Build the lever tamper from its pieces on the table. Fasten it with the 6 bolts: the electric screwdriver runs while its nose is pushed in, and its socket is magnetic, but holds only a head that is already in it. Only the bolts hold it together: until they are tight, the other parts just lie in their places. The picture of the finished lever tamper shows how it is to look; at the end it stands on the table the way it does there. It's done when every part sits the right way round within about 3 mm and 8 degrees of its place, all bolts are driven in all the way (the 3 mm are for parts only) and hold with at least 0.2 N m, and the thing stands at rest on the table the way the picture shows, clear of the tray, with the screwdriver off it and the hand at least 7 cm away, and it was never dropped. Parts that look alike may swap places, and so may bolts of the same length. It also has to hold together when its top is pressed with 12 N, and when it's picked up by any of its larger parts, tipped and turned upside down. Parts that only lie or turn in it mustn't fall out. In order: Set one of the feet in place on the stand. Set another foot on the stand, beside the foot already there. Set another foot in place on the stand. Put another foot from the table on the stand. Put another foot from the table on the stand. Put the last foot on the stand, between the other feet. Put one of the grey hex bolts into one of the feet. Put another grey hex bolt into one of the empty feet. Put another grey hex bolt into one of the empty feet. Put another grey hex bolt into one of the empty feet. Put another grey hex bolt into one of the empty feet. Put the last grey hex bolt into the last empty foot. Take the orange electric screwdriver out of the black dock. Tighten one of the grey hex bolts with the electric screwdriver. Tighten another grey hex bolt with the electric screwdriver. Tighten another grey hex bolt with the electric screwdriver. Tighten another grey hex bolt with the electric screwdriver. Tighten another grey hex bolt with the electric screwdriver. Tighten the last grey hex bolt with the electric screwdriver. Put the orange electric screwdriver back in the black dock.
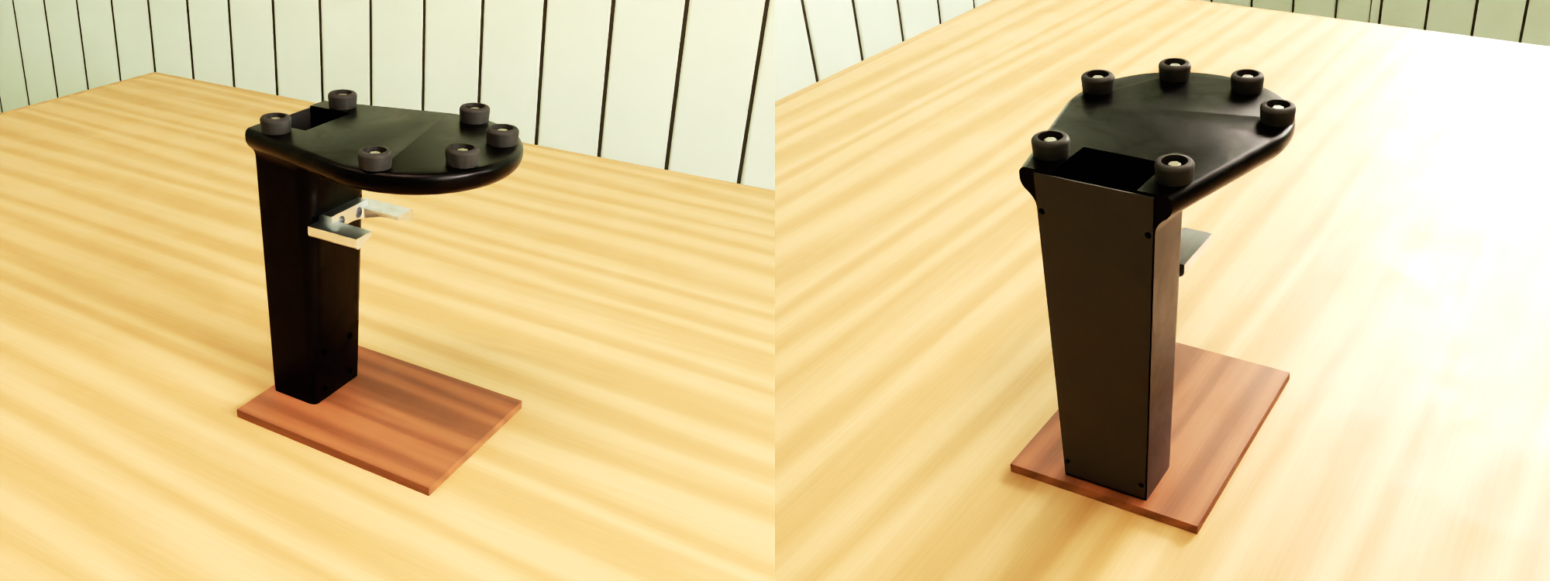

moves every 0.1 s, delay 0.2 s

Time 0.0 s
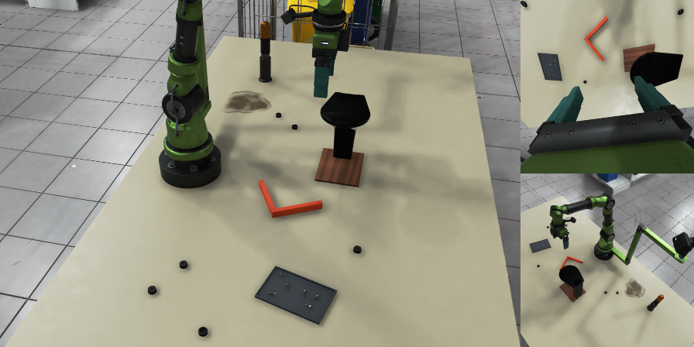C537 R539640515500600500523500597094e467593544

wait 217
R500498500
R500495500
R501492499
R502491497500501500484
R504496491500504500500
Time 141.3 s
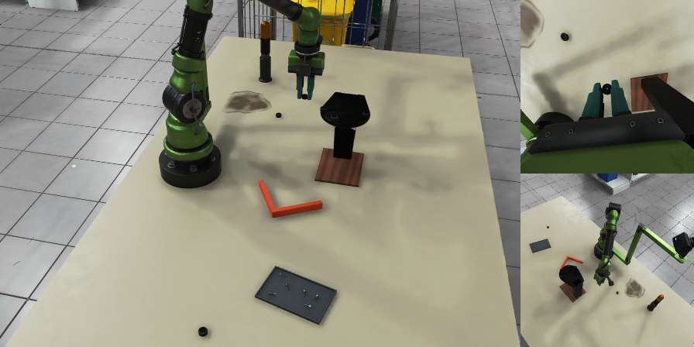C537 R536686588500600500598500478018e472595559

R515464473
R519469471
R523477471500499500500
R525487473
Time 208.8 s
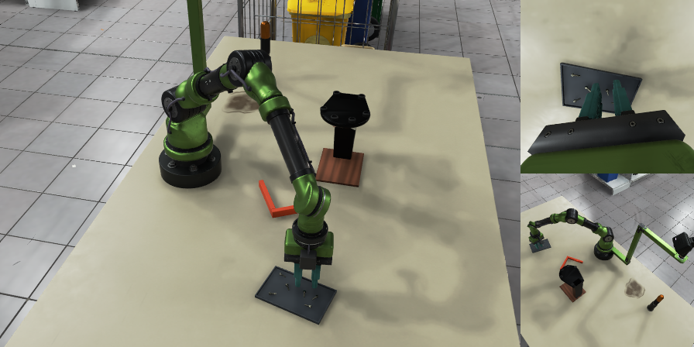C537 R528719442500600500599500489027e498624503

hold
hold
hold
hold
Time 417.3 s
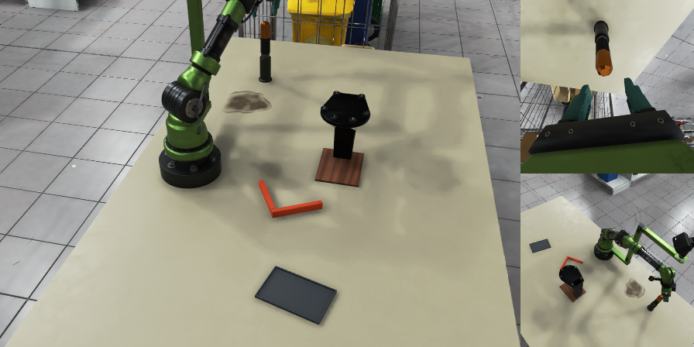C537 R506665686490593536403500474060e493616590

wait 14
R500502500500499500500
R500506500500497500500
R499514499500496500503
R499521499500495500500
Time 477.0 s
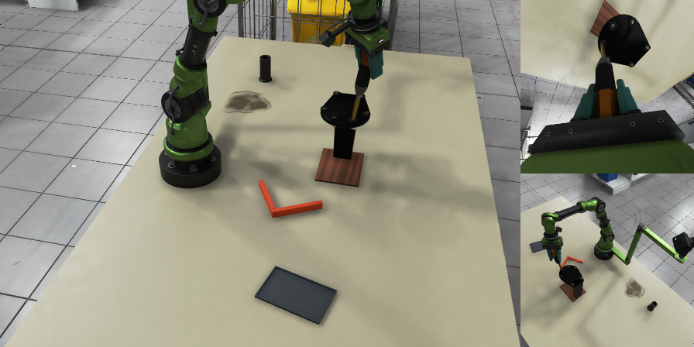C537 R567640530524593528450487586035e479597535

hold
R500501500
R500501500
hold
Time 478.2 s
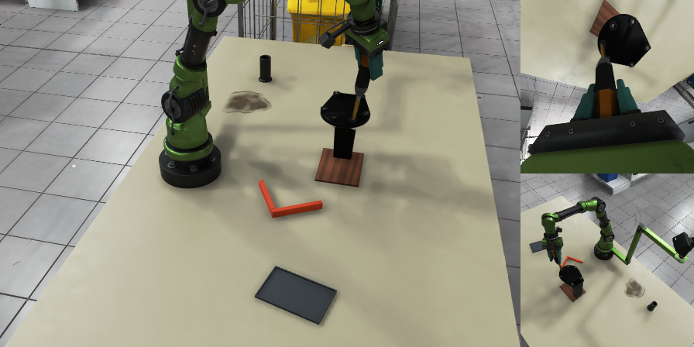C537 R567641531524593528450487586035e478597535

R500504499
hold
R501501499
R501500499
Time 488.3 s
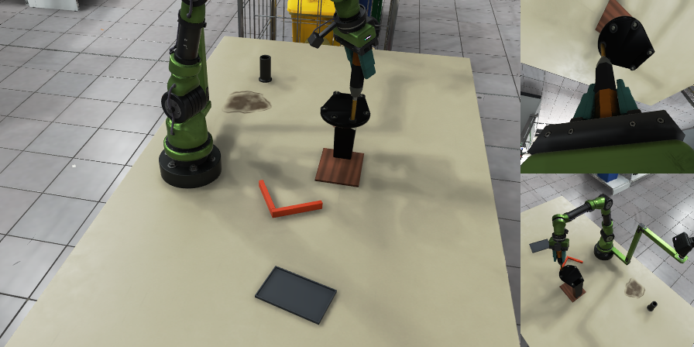C537 R564642534532593519450500586035e470594542

R504483500
R512486504501500501500
R520491508503500502500
R524497511504500503500
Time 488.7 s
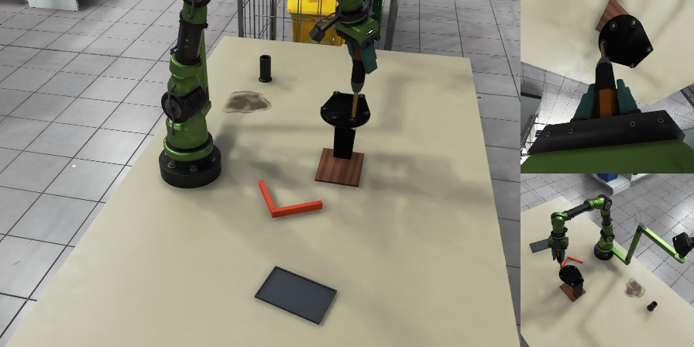C537 R565637534531593519450499587035e473595540

R524501511503500503500
R519502508502500502500
R513501505502500501500
hold
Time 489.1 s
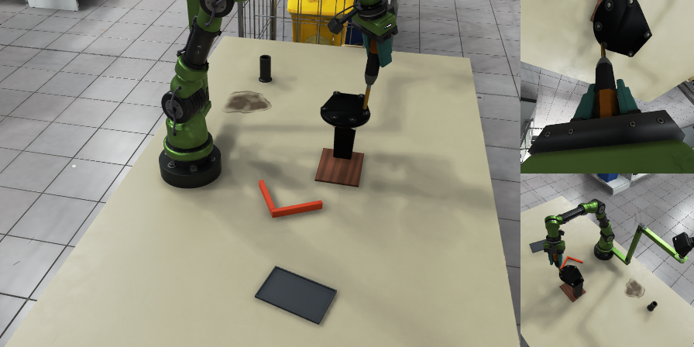C537 R575636539526594523450493586035e485600536

R502499500
hold
R500499500
hold
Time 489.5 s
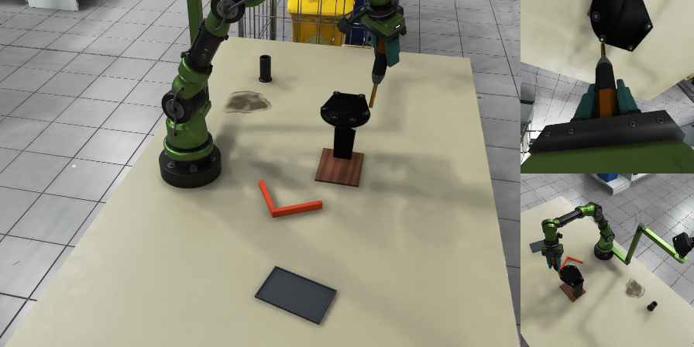C537 R578637539526593524450491586035e487601536

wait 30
R499500500
R498501500
R497501499
R496502498
R496503498
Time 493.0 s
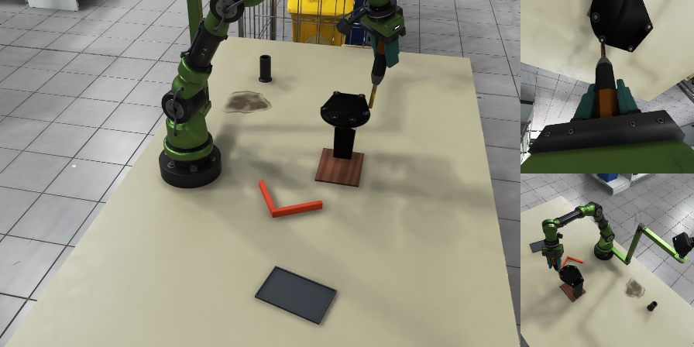C537 R577637539526593524450491586035e486600536

R498503499
R499503500
R499503501
hold
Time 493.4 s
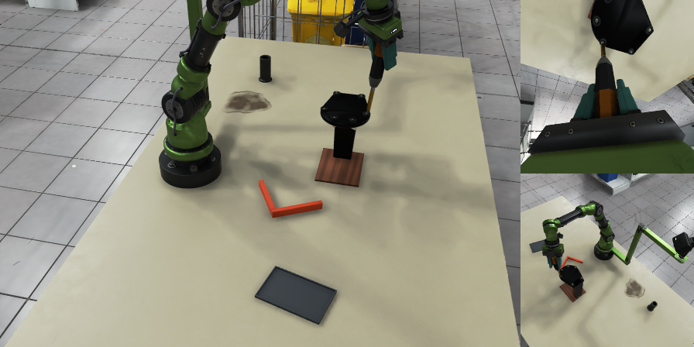C537 R576639539526593524450491586035e485599536

R500501500
R500502500
hold
R499501500
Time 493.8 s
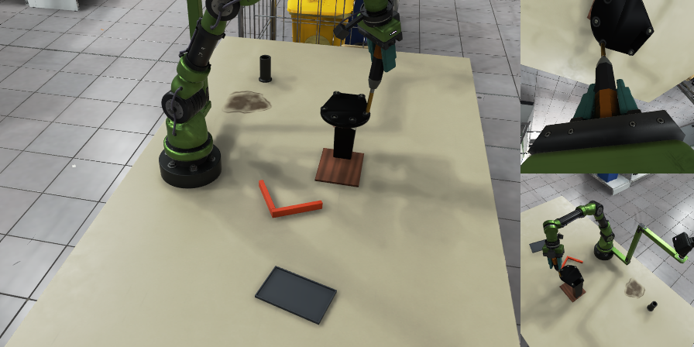C537 R576640539526593524450491586035e485599536

hold
hold
hold
hold
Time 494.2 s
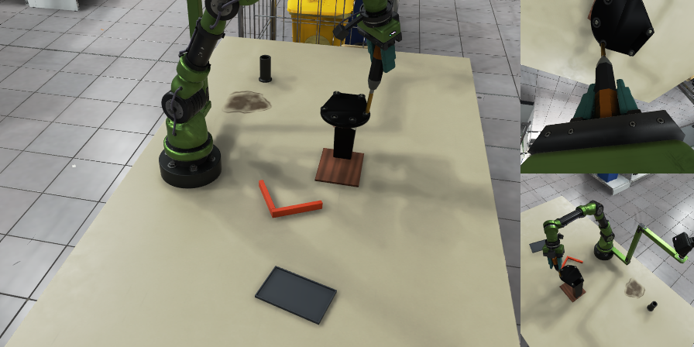C537 R576640539526593524450492586035e484599536

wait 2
R500501500
R500502501
R500503501
R500504501
hold
R500503500
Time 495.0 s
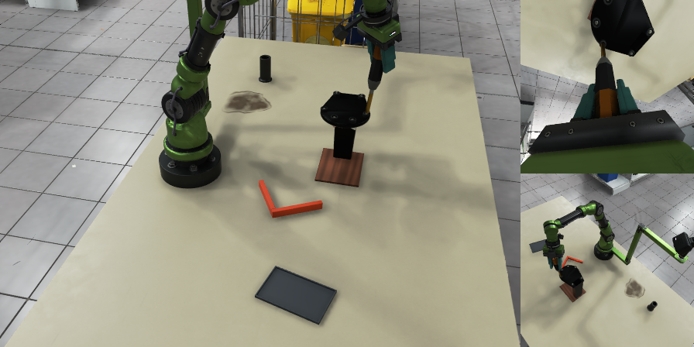C537 R575640539526594524450492586035e484599536

hold
R501502500
R501500500
hold
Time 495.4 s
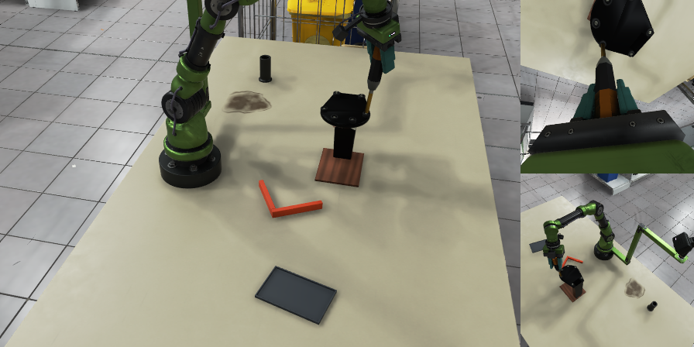C537 R575641539526593525450491586035e484599536

R500500500
hold
hold
hold
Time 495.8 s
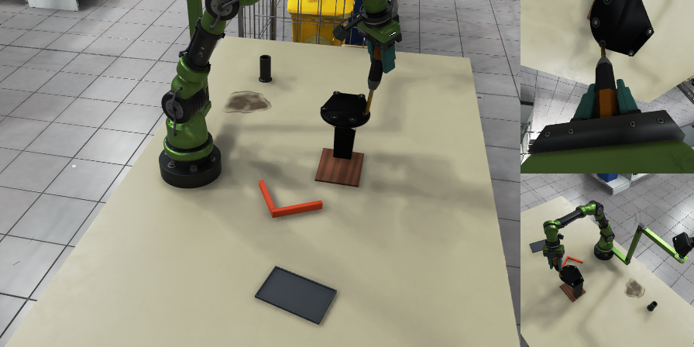C537 R576640539526593525450491586035e484599536

hold
hold
hold
R500501500
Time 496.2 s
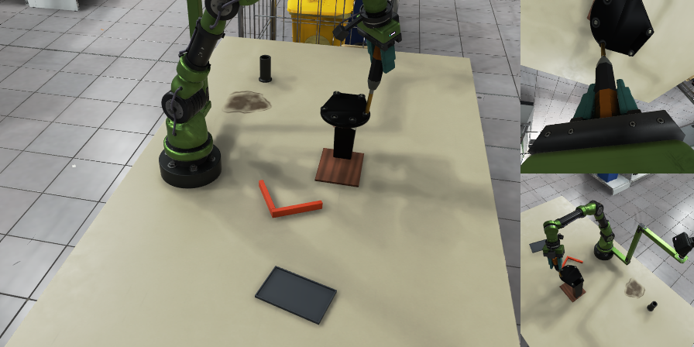C537 R576640539526593525450491586035e484599536

hold
R499502501499500499500
R497503503497500498500
R496503505496500497500
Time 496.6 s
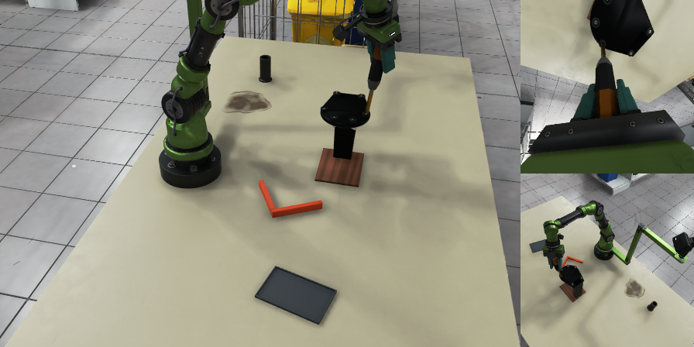C537 R575641539527593524450492586035e484599536

R496502505496500497500
R496502504497500498500
hold
R499503501
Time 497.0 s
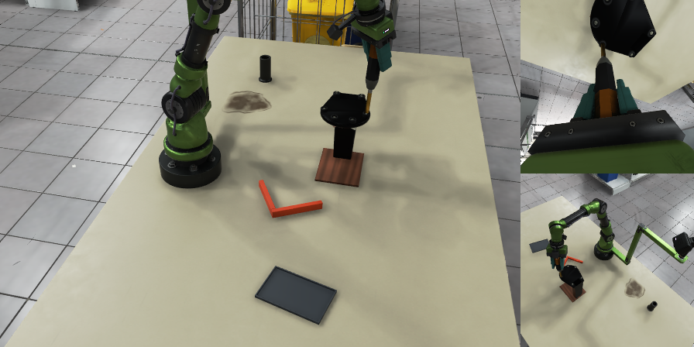C537 R574641541531593519450499587035e479597539

R499503501500500500500
hold
R500503501
hold
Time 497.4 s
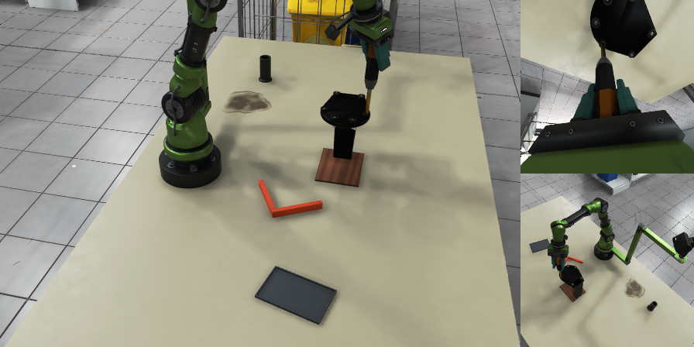C537 R573641541532593518450500587035e478596540

R500504501
hold
hold
R500504501
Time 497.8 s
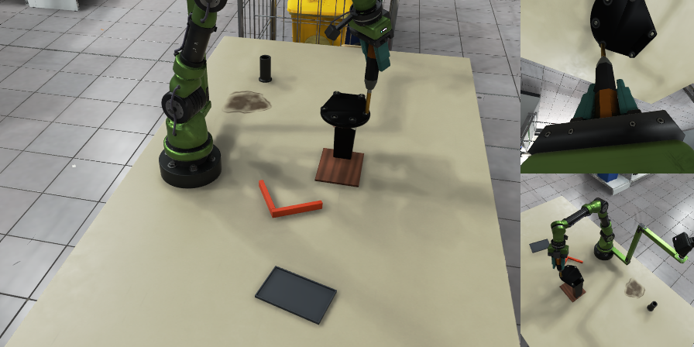C537 R573641541532593518450501587035e478596540

hold
hold
hold
hold
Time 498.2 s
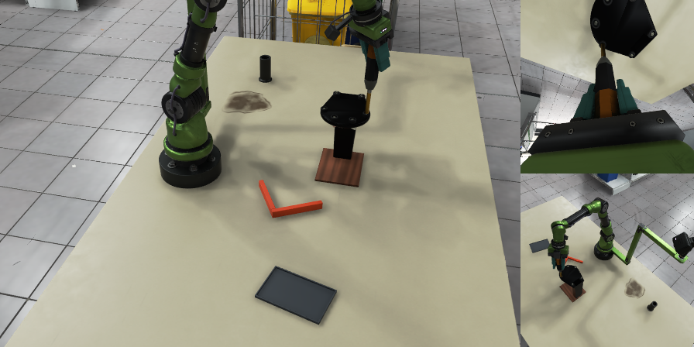C537 R573641541532593518450501587035e478596540

R501503500
hold
hold
hold
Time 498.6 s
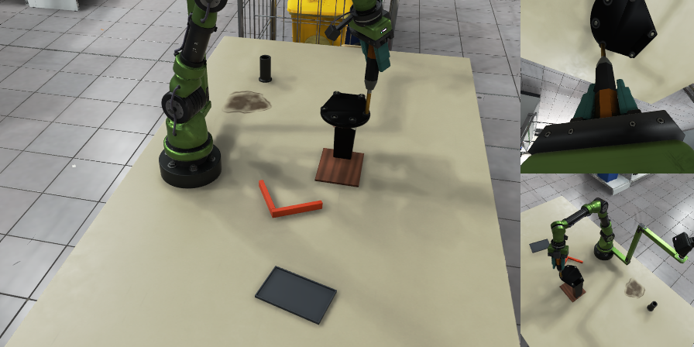C537 R573641541532593518450500587035e478596540

hold
hold
hold
hold
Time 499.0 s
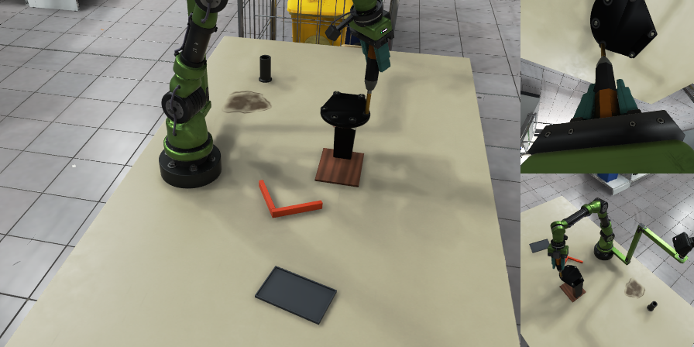C537 R573641541532593518450500587035e478596540

hold
R500504500
hold
R501504500
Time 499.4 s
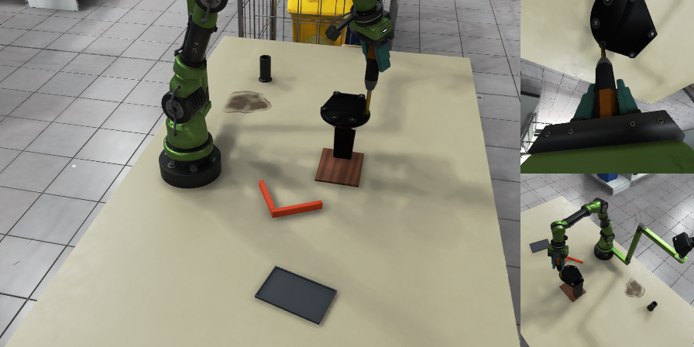C537 R573642541532593518450500587035e478596540

R501504500
R500504500
R500504500
R500504500
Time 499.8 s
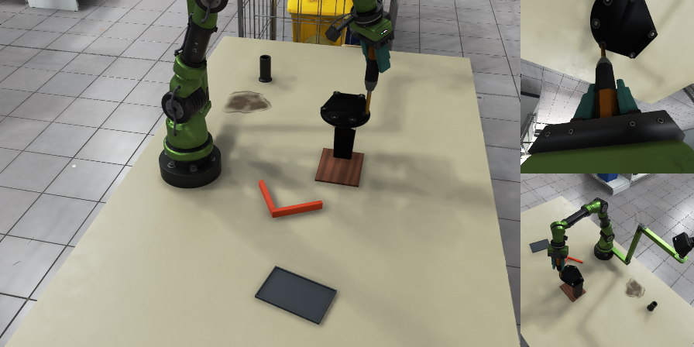C537 R573642541532593518450500587035e478596539

R500505500
hold
hold
R500504500
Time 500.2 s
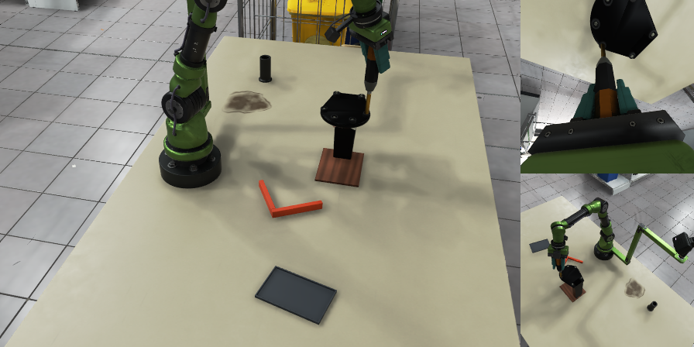C537 R573642541532593518450500587035e478596540

hold
hold
hold
R500504500
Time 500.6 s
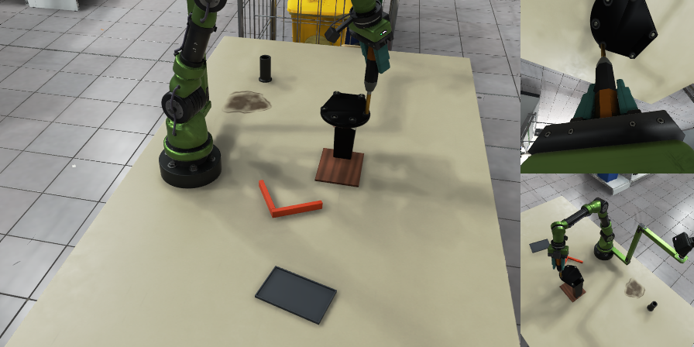C537 R573642541532593518450500587035e478596540

R500504500500500501500
hold
hold
hold
